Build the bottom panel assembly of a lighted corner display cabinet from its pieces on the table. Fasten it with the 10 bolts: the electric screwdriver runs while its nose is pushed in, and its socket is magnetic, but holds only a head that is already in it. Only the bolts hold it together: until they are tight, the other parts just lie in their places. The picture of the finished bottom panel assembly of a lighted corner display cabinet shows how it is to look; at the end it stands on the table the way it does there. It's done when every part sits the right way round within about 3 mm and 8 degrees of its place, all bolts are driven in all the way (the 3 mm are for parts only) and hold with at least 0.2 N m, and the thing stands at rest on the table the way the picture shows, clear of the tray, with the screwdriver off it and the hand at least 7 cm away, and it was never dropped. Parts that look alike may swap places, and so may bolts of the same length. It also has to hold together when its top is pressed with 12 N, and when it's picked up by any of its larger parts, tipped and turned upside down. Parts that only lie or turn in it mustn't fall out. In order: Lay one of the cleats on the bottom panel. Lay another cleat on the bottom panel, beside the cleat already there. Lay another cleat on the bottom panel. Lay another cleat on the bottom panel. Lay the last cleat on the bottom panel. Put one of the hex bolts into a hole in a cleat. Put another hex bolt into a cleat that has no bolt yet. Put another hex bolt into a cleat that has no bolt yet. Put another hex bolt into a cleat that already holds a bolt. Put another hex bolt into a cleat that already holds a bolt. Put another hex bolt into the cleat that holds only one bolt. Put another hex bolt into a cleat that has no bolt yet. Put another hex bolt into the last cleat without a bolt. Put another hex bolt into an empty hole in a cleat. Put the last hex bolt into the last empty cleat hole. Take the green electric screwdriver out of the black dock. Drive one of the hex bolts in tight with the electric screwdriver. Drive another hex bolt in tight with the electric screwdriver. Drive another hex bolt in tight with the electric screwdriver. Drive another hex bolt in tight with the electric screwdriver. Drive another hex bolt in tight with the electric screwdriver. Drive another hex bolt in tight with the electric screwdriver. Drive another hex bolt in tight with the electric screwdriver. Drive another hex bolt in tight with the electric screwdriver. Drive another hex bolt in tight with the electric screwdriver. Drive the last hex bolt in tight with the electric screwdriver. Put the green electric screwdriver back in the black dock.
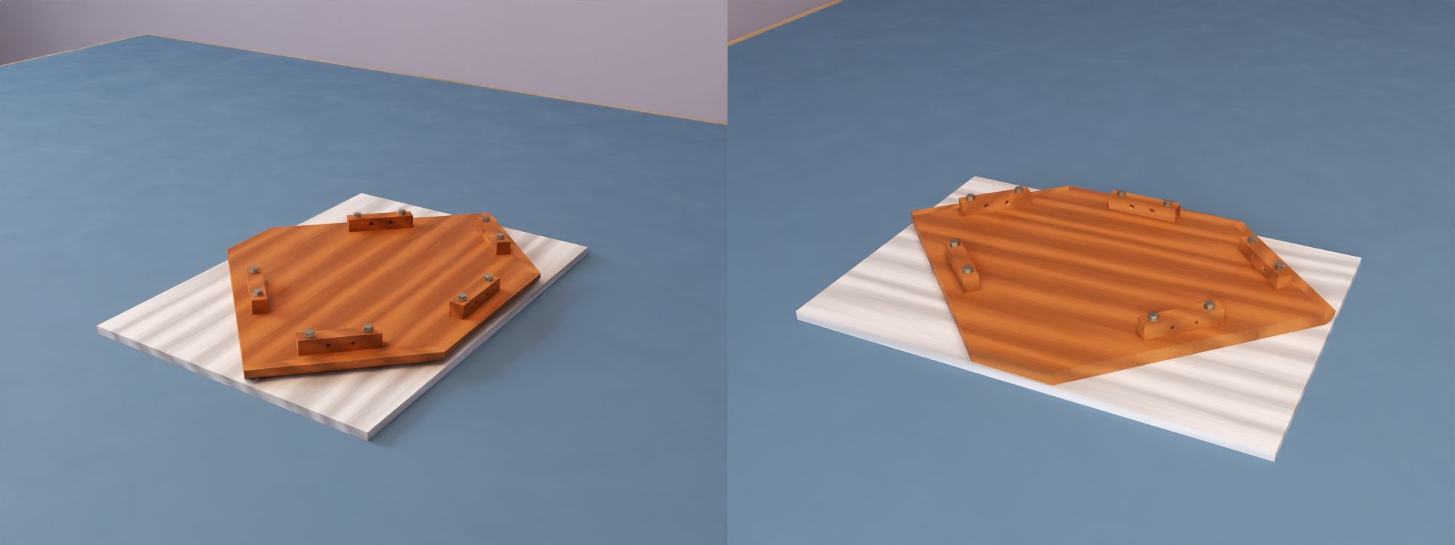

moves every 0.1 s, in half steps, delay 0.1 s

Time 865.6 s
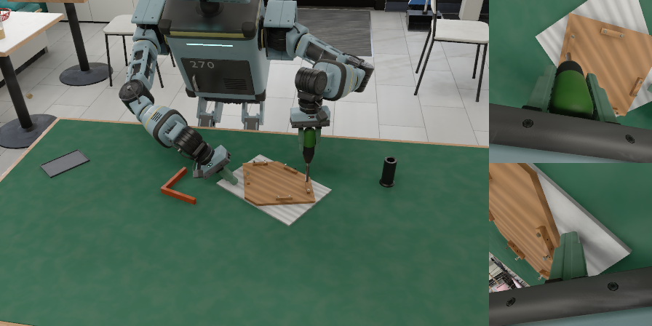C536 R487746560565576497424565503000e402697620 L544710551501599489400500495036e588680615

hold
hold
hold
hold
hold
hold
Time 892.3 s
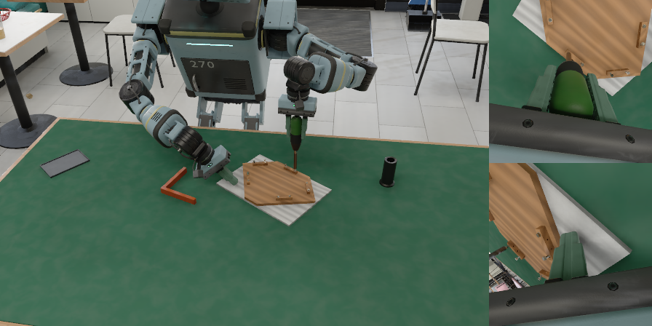C536 R487746560565576497424565503000e402697620 L535709568497600490404500527036e592681619

hold
hold
hold
hold
hold
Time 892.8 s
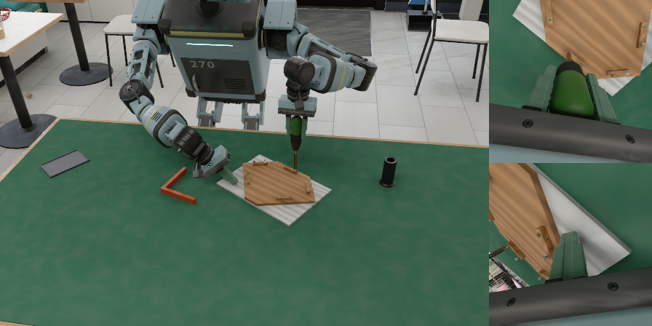C536 R487746560565576497424565503000e402697620 L535709568498600490404500527036e592681619

hold
hold
hold
hold
hold
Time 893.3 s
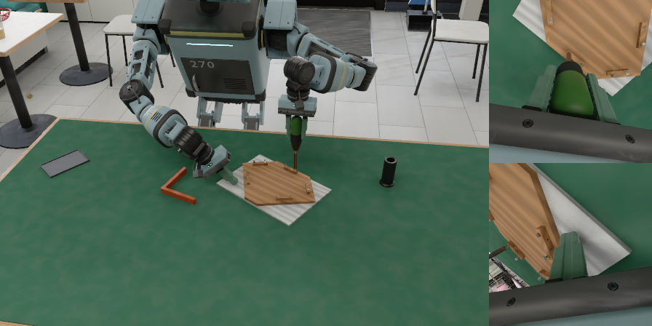C536 R487746560565576497424565503000e402697620 L535709568498599490404500527036e592681619

hold
hold
hold
hold
hold
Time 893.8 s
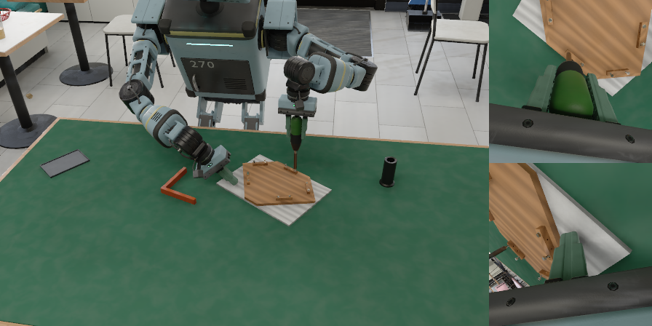C536 R487746560565576497424565503000e402697620 L535709568498599490404500527036e592681620

hold
hold
L498500499
L496500499
hold
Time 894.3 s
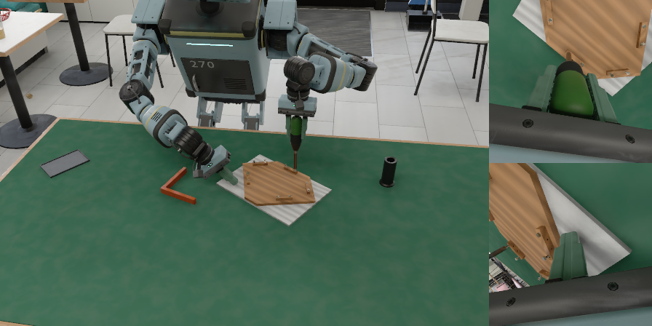C536 R487746560565576497424565503000e402697620 L535709568498599490404500527036e592681619

L501500498
L503500497
hold
hold
L500502500
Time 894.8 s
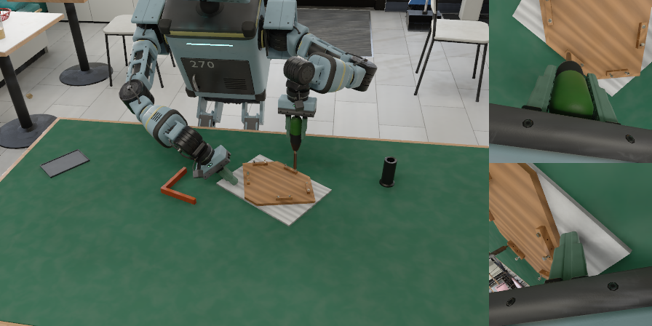C536 R487746560565576497424565503000e402697620 L535709568497600490404500527036e592681619

L500500500
hold
hold
L498500499
hold
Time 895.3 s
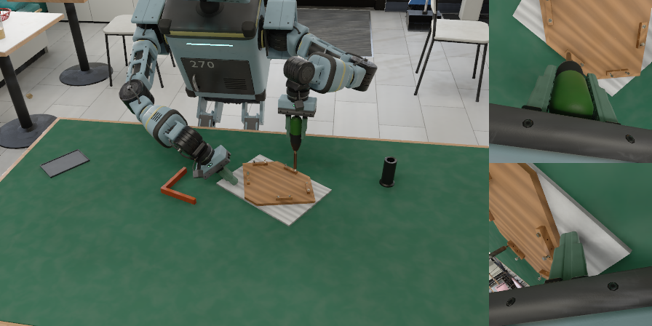C536 R487746560565576497424565503000e402697620 L535709568498599490404500527036e592681619

hold
L501500498
hold
hold
hold
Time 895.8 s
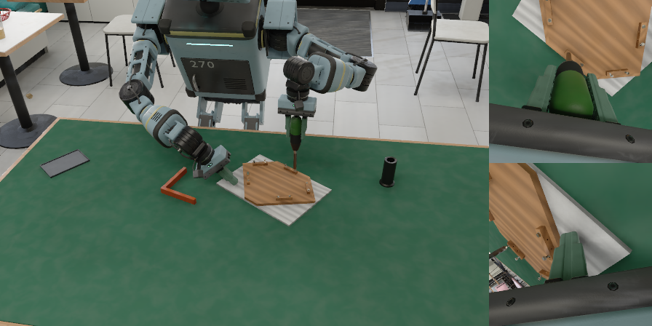C536 R487746560565576497424565503000e402697620 L535709568498600490404500527036e592681619

hold
hold
hold
hold
hold
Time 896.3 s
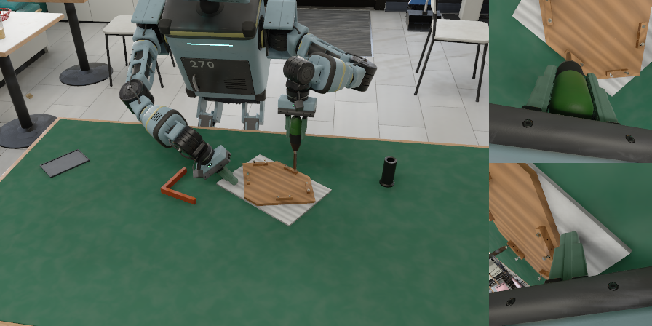C536 R487746560565576497424565503000e402697620 L535709568498600490404500527036e592681619

Le492524498
hold
hold
hold
hold
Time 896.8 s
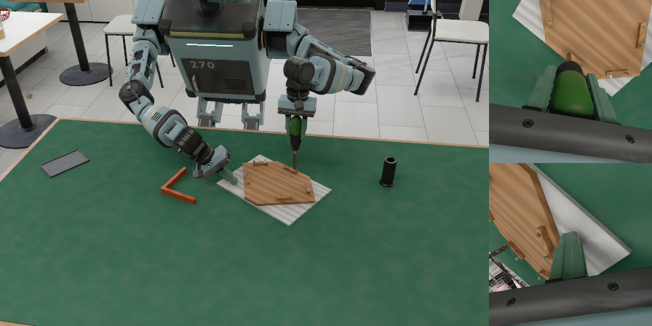C536 R487746560565576497424565503000e402697620 L535709568497599490404500527036e591684619

hold
hold
hold
hold
hold
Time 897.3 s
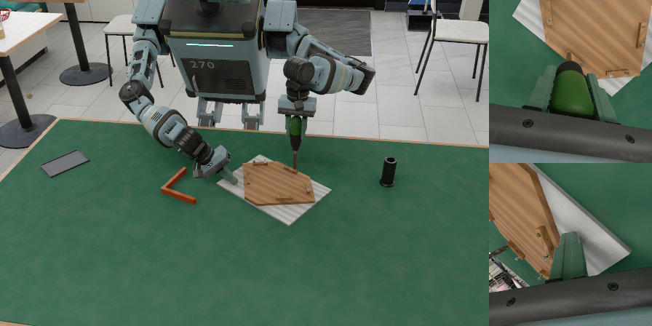C536 R487746560565576497424565503000e402697620 L535709568498599490404500527036e591684619

hold
hold
hold
hold
hold
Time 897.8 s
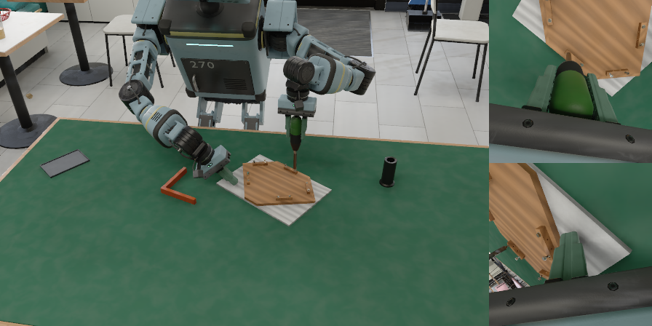C536 R487746560565576497424565503000e402697620 L535709568497599490404500527036e591684619

hold
hold
hold
hold
hold
hold
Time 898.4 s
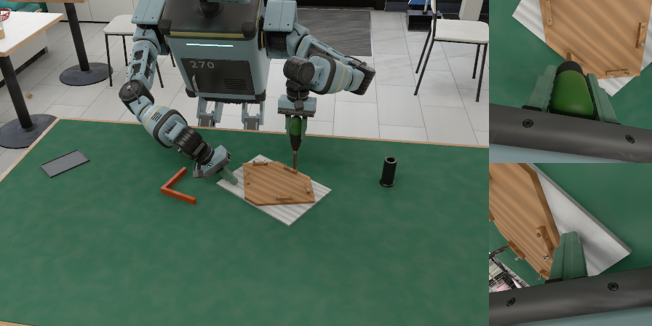C536 R487746560565576497424565503000e402697620 L535709568497599490404500527036e591684619

hold
hold
hold
hold
hold
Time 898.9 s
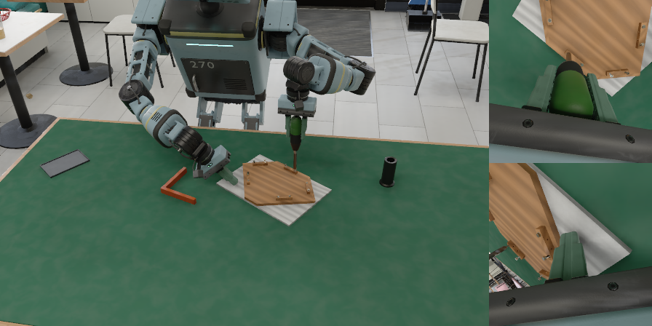C536 R487746560565576497424565503000e402697620 L535709568498599490404500527036e591684619

hold
hold
hold
L500498500
L500496500
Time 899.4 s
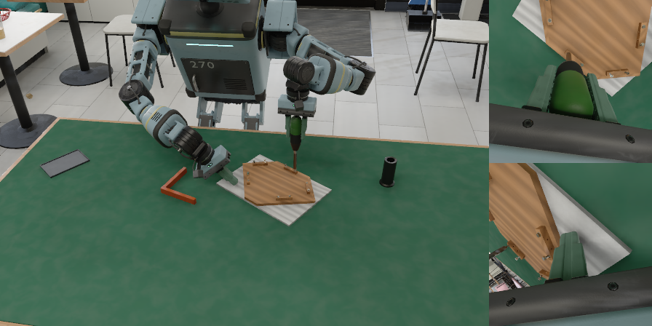C536 R487746560565576497424565503000e402697620 L535709568497599490404500527036e591684619

L500492500e506486502
L501488502
L503486503e508482502
L504488501
L502490501e506486502
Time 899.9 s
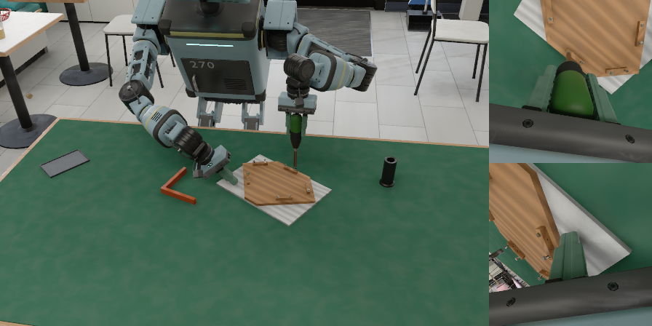C536 R487746560565576497424565503000e402697620 L536707568497599490404500527036e592681619

hold
hold
hold
hold
hold
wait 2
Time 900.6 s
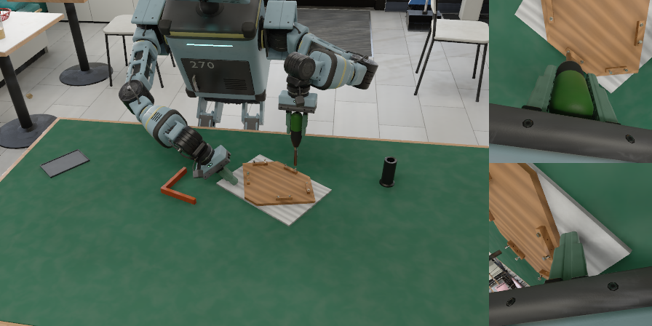C536 R487746560565576497424565503000e402697619 L536706569497599490404500527036e593680619

hold
hold
hold
hold
hold
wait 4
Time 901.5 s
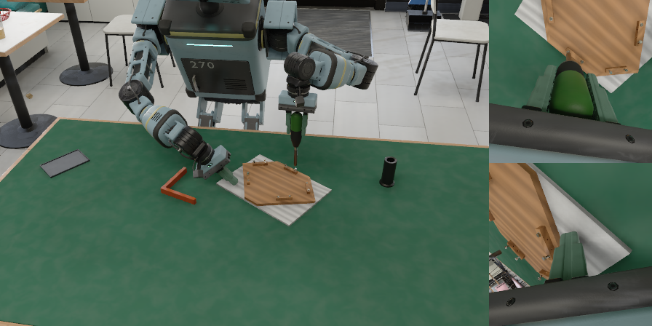C536 R487746560565576497424565503000e402697619 L536706569497599490404500527036e593680619

hold
hold
hold
hold
hold
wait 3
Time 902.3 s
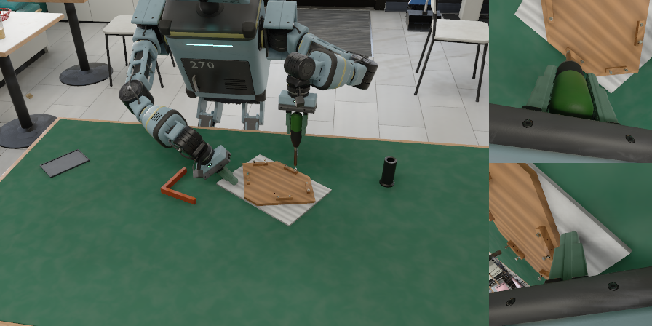C536 R487746560565576497424565503000e402697619 L536706569497599490404500527036e593680619

hold
hold
hold
hold
hold
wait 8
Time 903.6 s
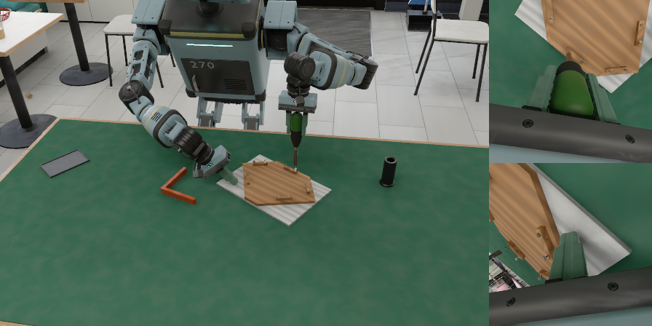C536 R487746560565576497424565503000e402697619 L536706569497599490404500527036e593680619

hold
hold
hold
hold
hold
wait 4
